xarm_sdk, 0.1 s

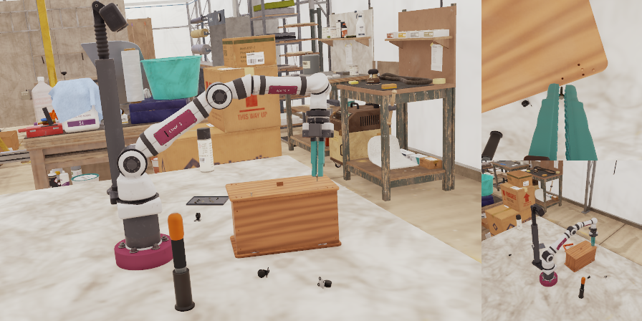R 493 -136 219, -15 -21 -97, 79 -61 1, 6. Camera -60 -1504 608, 23 95 -22, 96 -25 -8
arm.set_servo_cartesian([492.8, -135.8, 219.2, 179.6, 14.8, 52.2])
arm.set_gripper_position(63)

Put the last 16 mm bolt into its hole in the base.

arm.set_servo_cartesian([492.8, -135.8, 217.7, 179.9, 14.8, 52.3])
arm.set_gripper_position(5)
